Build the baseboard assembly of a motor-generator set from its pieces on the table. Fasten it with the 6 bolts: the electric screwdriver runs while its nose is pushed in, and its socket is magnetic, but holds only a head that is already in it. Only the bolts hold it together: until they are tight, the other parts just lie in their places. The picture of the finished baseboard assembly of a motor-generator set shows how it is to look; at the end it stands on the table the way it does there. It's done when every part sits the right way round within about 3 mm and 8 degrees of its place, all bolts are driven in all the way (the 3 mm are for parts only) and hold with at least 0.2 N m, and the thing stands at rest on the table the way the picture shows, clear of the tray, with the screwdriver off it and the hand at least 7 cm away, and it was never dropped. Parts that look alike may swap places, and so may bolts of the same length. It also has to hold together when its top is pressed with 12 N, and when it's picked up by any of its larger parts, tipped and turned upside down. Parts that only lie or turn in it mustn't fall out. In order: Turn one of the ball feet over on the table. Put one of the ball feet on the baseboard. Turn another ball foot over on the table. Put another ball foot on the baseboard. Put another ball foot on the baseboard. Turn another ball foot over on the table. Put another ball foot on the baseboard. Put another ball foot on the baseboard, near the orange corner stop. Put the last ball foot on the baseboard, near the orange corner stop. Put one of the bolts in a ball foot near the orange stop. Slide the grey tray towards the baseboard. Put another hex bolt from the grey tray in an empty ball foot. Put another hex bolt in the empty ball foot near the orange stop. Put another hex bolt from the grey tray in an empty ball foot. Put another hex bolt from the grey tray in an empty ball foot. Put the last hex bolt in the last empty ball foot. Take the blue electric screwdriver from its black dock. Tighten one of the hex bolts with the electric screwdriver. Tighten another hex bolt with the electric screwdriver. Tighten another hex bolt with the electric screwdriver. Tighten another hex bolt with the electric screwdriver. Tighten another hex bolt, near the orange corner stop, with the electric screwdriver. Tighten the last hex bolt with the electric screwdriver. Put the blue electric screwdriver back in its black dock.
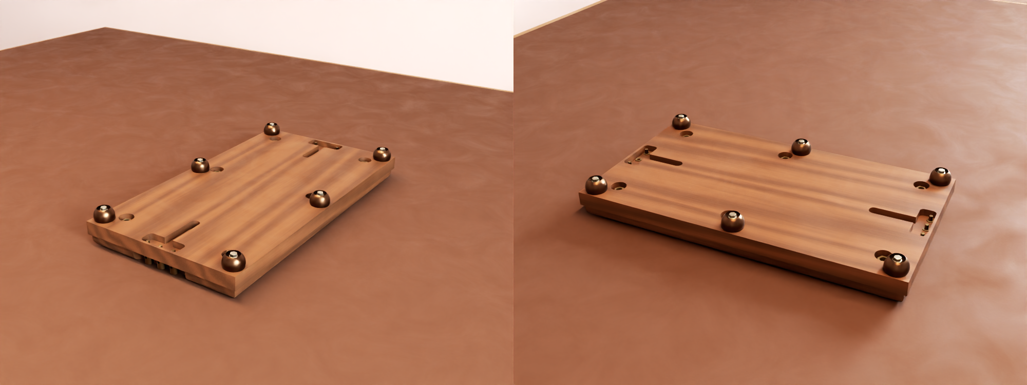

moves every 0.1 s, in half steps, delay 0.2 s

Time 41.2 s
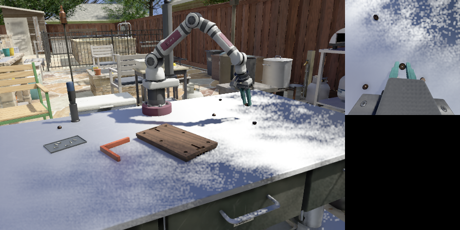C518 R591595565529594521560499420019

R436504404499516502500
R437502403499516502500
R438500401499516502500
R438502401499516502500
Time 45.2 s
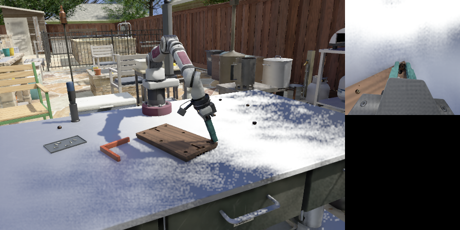C518 R539604480534594506519500402019

R500506500
hold
R500500500500500500515
R500500500500500500510
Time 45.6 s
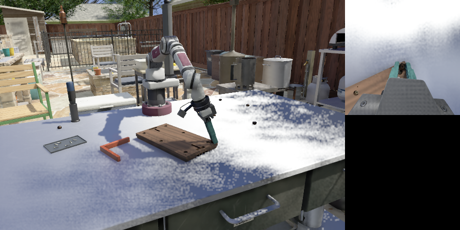C518 R539605480534594506519500402019

hold
hold
hold
hold
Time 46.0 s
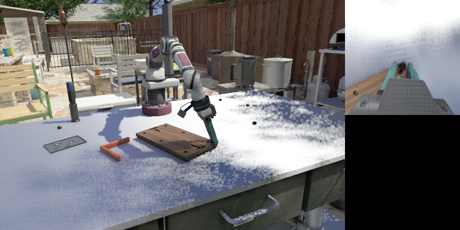C518 R539605480534594506519500402029

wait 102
R500498500
R500488500
R500474500500500500504
R513460513495494506500
R529454531489484517500
R547464551480474528500
